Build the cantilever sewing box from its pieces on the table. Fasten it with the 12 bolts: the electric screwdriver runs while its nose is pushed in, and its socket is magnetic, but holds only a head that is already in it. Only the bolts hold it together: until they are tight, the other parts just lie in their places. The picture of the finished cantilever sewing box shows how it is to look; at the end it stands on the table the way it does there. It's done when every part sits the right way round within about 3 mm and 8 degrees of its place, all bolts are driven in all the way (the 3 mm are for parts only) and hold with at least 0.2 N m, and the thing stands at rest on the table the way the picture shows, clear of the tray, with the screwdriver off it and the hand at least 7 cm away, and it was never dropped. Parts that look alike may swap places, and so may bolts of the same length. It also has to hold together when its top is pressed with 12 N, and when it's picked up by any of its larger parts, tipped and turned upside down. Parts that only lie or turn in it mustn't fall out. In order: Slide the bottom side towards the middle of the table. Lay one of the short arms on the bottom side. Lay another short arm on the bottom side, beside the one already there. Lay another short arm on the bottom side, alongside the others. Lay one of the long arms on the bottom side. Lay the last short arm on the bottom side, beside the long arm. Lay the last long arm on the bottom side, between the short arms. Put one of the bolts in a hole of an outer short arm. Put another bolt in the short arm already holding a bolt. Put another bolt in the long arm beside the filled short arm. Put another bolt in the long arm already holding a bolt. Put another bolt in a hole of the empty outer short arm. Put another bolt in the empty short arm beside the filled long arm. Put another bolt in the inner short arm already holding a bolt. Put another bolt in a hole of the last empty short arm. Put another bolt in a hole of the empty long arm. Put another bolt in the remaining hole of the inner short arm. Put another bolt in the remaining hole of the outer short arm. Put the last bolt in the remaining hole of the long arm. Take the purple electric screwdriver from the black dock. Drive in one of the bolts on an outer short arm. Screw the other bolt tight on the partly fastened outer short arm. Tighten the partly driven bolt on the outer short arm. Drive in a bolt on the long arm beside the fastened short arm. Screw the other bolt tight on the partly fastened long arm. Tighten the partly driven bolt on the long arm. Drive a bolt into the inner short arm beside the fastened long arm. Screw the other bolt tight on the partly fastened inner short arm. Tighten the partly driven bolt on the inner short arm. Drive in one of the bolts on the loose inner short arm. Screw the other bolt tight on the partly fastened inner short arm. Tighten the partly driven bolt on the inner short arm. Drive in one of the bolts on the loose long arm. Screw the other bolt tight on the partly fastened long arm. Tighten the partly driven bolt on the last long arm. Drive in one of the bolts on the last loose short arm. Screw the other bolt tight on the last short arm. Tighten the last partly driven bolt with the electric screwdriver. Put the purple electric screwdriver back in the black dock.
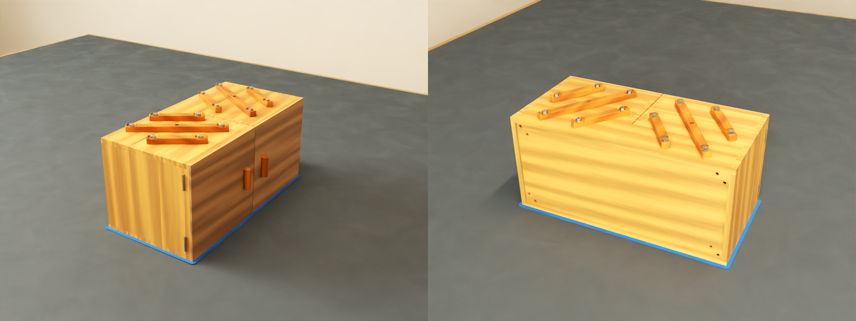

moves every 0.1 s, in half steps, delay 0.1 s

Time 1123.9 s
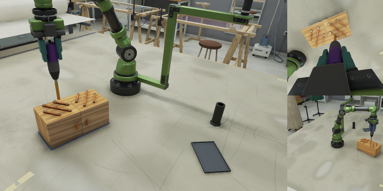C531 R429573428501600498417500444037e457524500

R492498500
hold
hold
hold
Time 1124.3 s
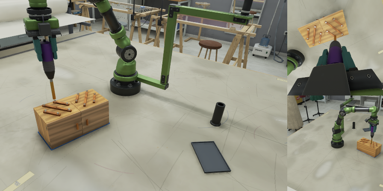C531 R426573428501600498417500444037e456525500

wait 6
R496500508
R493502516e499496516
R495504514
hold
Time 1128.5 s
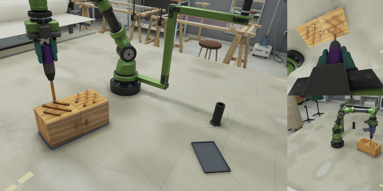C531 R425575430501600498416500445037e455524502

hold
R500502500
hold
hold
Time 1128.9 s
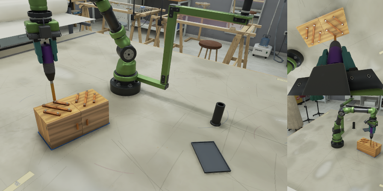C531 R425575430502600497417500444037e455524502

hold
R500502502502500502500
hold
hold
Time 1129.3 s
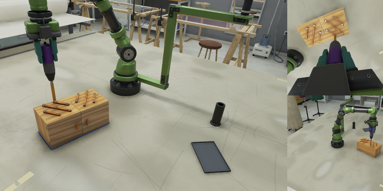C531 R425575430501600497417500444037e455524502

hold
R500500500
R500496500
R500494498
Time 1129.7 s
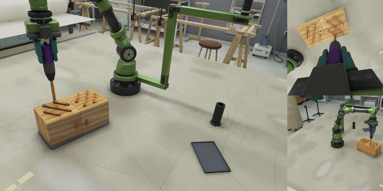C531 R425575430501600498417500444037e455524502

R500492498500500500500
R502490498
R500490500
R502490500
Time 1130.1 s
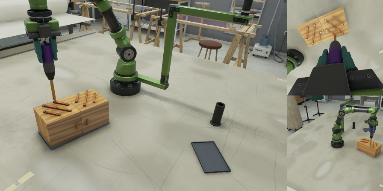C531 R425574430501600498417500444037e455525502

R504490496
R506492492
R506494492
R504494494
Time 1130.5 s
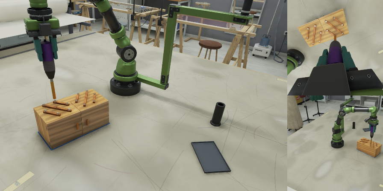C531 R426573429501600498417500444037e455525501

hold
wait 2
R502498500
hold
hold
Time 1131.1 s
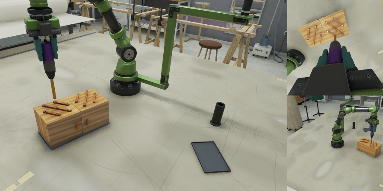C531 R426573428501600498417500444037e455525500

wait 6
R498498502
R494502508
R493504512
R497504510
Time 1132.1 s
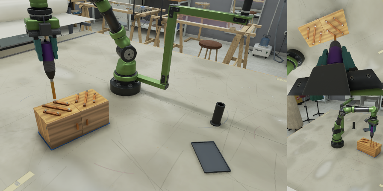C531 R426573429501600498417500444037e455525501

R500504504
R500504502
R500504500
hold
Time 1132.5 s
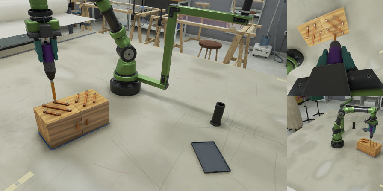C531 R425574430501600498417500444037e456524502

R500500500
R500500500
hold
R500500500
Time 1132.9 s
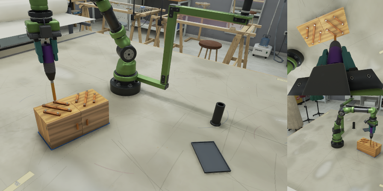C531 R425575430501600498417500444037e456524502

R500500500500496500500
R500500500500482500500
R500500500500468500500
R500500502500462500500
R500500502500462500500
